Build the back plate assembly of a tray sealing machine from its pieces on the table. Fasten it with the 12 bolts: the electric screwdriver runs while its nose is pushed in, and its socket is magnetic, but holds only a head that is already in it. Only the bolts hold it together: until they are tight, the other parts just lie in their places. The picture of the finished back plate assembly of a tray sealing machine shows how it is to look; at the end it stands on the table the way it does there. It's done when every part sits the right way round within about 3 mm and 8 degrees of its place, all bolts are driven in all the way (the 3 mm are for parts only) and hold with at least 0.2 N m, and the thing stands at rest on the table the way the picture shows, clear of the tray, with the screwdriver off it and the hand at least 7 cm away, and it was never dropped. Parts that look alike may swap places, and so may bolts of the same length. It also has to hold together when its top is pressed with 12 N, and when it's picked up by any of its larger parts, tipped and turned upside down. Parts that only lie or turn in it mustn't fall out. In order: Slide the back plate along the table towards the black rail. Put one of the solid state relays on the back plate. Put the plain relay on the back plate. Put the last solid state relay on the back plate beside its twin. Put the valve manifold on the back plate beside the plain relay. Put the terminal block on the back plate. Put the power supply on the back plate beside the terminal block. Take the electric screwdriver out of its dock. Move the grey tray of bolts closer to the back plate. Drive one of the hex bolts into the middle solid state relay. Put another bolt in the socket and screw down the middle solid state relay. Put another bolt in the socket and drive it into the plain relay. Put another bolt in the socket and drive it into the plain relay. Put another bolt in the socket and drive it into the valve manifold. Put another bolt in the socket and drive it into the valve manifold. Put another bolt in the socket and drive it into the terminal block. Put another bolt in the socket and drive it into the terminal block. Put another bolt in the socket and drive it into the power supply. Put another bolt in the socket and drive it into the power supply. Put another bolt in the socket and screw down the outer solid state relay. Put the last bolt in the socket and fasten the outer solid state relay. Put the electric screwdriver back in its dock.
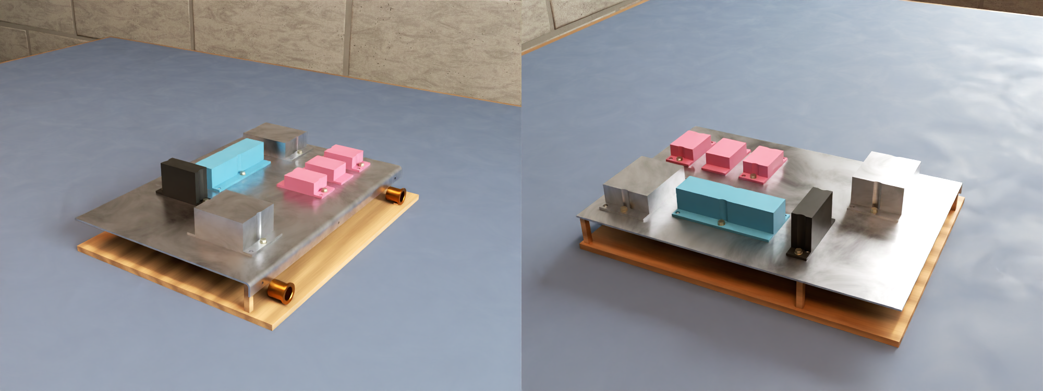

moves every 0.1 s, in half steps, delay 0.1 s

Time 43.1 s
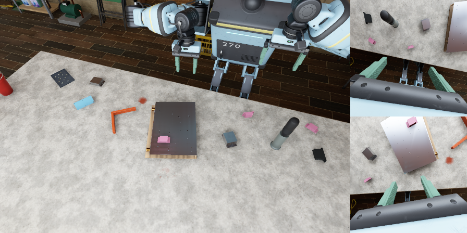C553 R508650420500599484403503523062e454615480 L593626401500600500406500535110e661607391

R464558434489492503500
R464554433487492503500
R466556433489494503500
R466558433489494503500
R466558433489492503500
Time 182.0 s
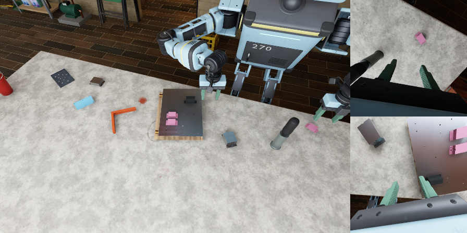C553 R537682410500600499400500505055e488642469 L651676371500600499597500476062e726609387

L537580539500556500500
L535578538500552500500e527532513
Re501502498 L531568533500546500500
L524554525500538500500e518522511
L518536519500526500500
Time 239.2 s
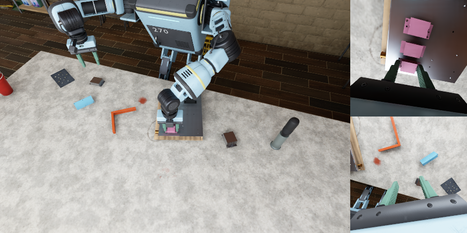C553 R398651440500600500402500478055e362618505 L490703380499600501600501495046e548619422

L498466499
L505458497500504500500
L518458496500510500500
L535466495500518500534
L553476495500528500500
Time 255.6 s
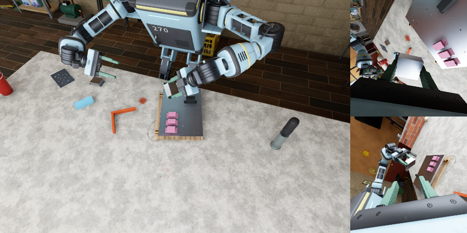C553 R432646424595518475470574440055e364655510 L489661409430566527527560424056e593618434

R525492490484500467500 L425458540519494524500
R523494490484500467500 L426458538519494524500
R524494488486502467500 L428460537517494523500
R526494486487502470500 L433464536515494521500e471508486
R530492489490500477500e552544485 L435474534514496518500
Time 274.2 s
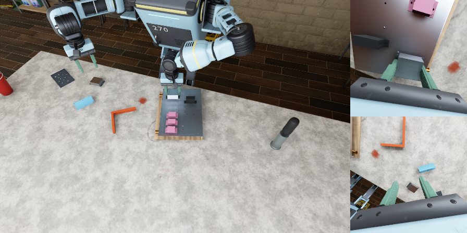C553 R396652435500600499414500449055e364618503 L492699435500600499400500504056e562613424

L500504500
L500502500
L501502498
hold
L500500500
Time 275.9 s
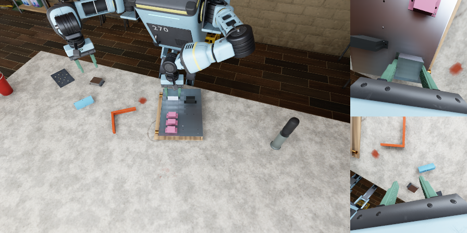C553 R396652435500600499414500449055e364618503 L492701435500600500400500505056e561614424

L500502500500492500500
hold
hold
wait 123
R498502499500500500540 L500504500500494500515
R494510498500500500540 L500502500500498500509
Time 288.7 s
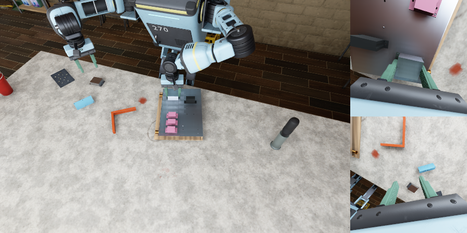C553 R396652435500600499414500449056e364618503 L492701435500600499400500503056e562614424

R488522499500500500540 L501498498500504500500
R478538496500498500533 L499490498
R466552495 L498486499
R456568495500498500500 L500476500
R450578495 L502466501
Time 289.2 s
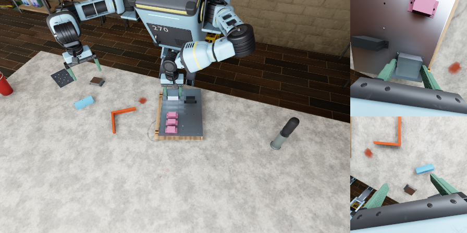C553 R390662434500600500415500448110e362622504 L492699435500600500400500505065e562614424

R448582494500498500500 L507456496
R450582495500496500500 L515452491e522468510
R452580493 L527456482
R452576493498498499500 L539464471
R456570495 L551474462
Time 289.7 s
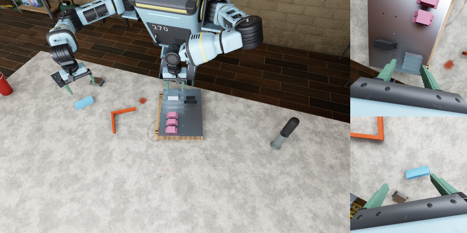C553 R376685433501600500416501446110e361632508 L497688432500600499400500505065e568607426

R462558494499498502500 L559478456
R474542497499498502500 L554484459
R484526498 L547486465
R490512499 L533490476
L523494485
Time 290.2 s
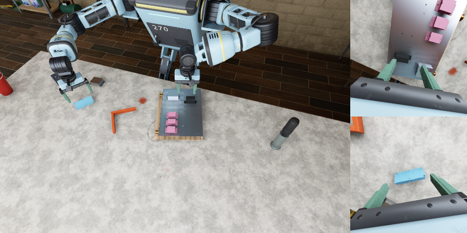C553 R368697432500600499417500445110e361638509 L511682421500600500400500505065e584607431

L512498493
hold
hold
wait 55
R500502500
R497506503
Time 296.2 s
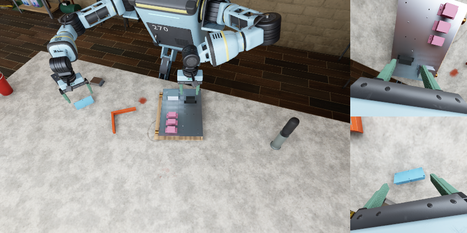C553 R368697432500600499417500445110e361638509 L513682420500600499400500505065e587608432

R497512505500498500500
R496520509
R496524507
R497526503
R499528502
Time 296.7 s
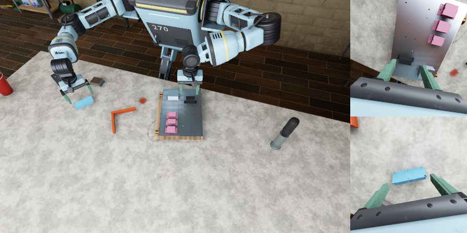C553 R367701433500600499417500444110e360640510 L513682420500600499400500505065e587608432

R499530502
R500526500
R500522500
R500516500
R500512500
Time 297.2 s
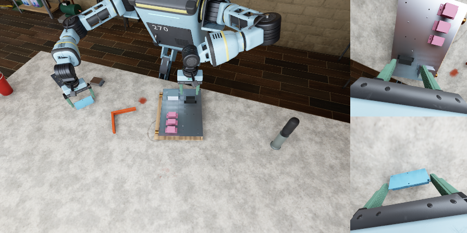C553 R367708434500600499417500444110e361643510 L513682420500600499400500505065e587608432

R500506500
hold
R500500500500500500460
R500500500500500500460
R500500500500500500460
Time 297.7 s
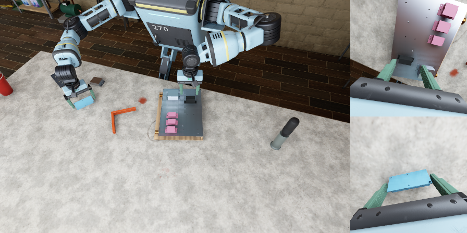C553 R367710434500600499417500444105e361644510 L513682420500600499400500505065e587608432

R500500500500500500490
R500500500500500500490
R500500500500500500490
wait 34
L501500498500500500480
R500496500 L496498499499502502500
R500490500 L489496501500504506500
R500478500 L479492503500508515500
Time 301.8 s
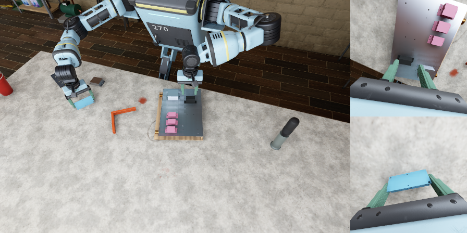C553 R367710434500600499417500444099e361644510 L513682420499600499400499505044e587608432

R500462500 L468488504500510523500
R508450500499506498500 L459484508501514529500
R523446500498514493500 L450480509499518535500
R540448496495528486500e492480506 L446478508498520539500
R560456493493544480500 L444478508498518539500
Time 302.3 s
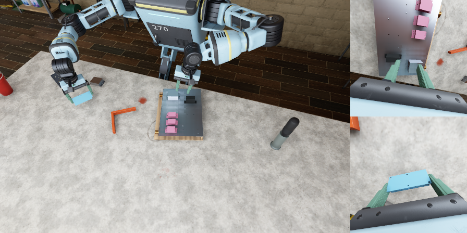C553 R369699434502600498414501448099e360640511 L503678421477597501404477517045e590611434

R578466494493556473500 L444478508496518538500e511514505
R593474494494566467500e494510515 L444478508496518538500
R601476494495570464500 L447476507494516540500
R603474492498570460500 L447474505491516541500
R603480492504570455500 L450478508492516539500
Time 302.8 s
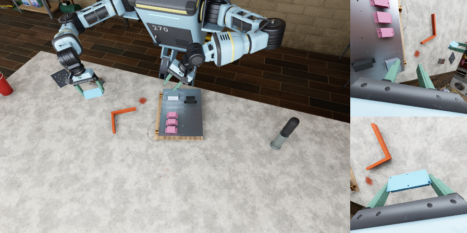C553 R391689432523596484403524499099e358640515 L487671423444582504423446534045e594615435

R600476489506568454500 L450474508490514539500
R598476491508566453500e502516507 L450476508490512539500
R597474493511562449500 L453478506491512535500
R597472493514560446500 L455484507492510529500
R598472491519558445500 L457494507494506521500
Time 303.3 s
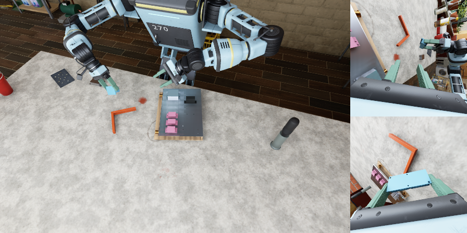C553 R418683430548582468440557556099e359645517 L474665425419558507452427549045e594623434

R598470491523554444500e511524490 L461504506496504514500
R597470493524550442500 L466512503498502506500
R591474493523544444500 L470516502499500502500
R578478494522538450500 L475514502
R561484496519528460500 L481510501
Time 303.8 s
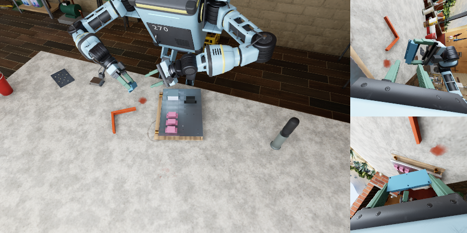C553 R445675428566559454508556583099e362653514 L463666426413549508462424552045e587627430

R542488497513518473500 L487506501
R523492498506510485500e505504495 L494506500
hold
hold
hold
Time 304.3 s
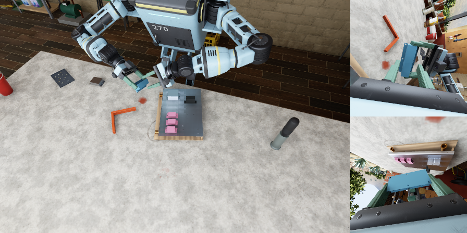C553 R455672427571548449532543585099e365657512 L460668427413549508462424552045e584627429

hold
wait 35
L500500500500500500492
L498502501
L494504500498500499500
L489508501
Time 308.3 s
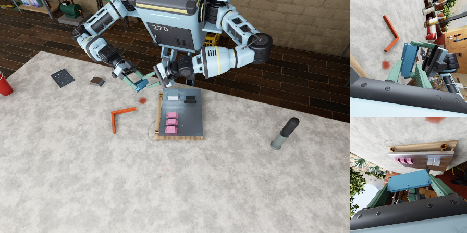C553 R455672427571549449532543585099e365657512 L460668427413549508462424552037e583627429

L485510502498500499500
L481512503e477496492
L479512503
L481512501
L485510502
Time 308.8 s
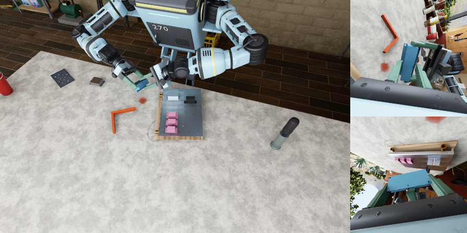C553 R455672427571549449532543585099e365657512 L456671427413549507462425554037e578627427

L490506499
L494504500
L496502499
hold
L500500500
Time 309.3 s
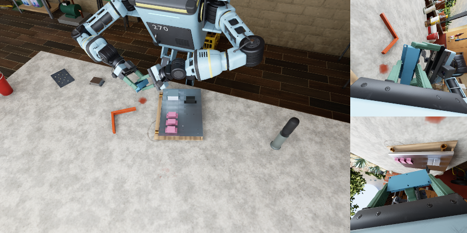C553 R455672427571549449532543585099e365657512 L453673427413549507462425553037e576628426

L500500500499500502463
hold
hold
hold
hold
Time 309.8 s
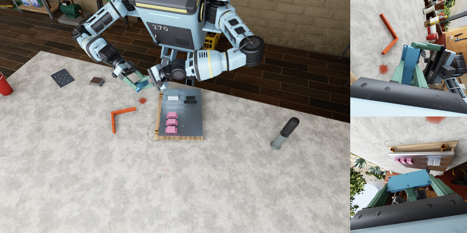C553 R455672427570549449532543585099e365657512 L453673427413549507462425554024e576628426

L502500501500500500500
hold
hold
L500500500
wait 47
R499500502500500500514
hold
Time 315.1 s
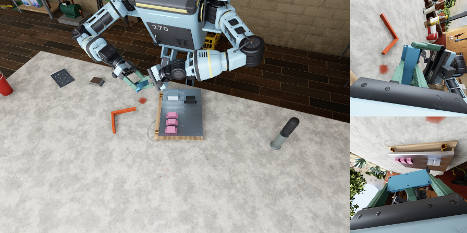C553 R455672427571549449532543584099e365657512 L453673427413549507462425553024e576628426

hold
hold
hold
R498498501
R493494502
R490492506
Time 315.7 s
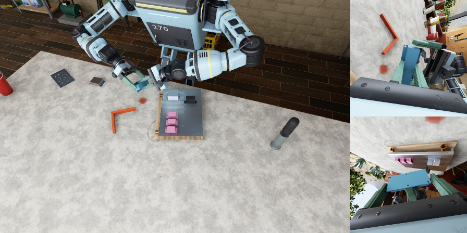C553 R455672427571549449532543584110e365657512 L453673427413549507462425554024e576628426

R489492510 L500500500502498499500
R487492511 L500498500511494499500
R483490510 L502494501523488498500
R482488512 L502492499540480498500e504496501
R482486512 L502490501552474497500
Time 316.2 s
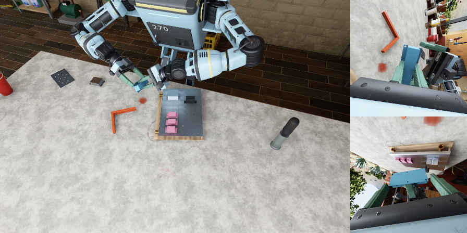C553 R451670429571549449532543584110e363655515 L453672427413549507459421544024e576628426

R482486512 L502488499563468496500
R482488512 L504486499572466494500
R485490510499498498500 L504484499574464493500e504492501
R488490505495496497460 L504484499574464493500
R492492500491494496460 L502486499574464493500
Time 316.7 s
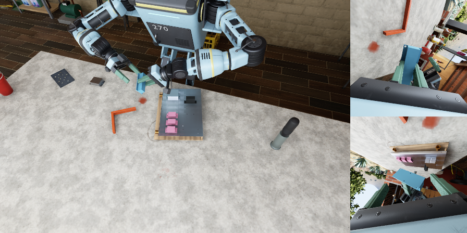C553 R447666433571548449532543584110e360653520 L454669427413548511451416478024e577627427

R495492495487492494460 L502486499574464493500e502486501
R498492491485490494470 L504486499575464491500
R501494490483490493500 L504486499575466491500
R503496490481488493500 L504486499575466491500
R503496488482488491500 L504488499573466488500
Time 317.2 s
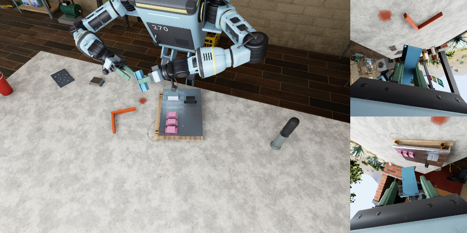C553 R445664431577538449528552581060e360656522 L455665427412546514466460415024e578624427

R503494488482488491500 L502486499573466488500e498478499
R501494488481490493500e515530498 L502486499575468489500
R501494490481490493500 L502484499576468487500
R501492490479490492500 L502482499574466487500
R503498490482492491500 L504490501574468487500
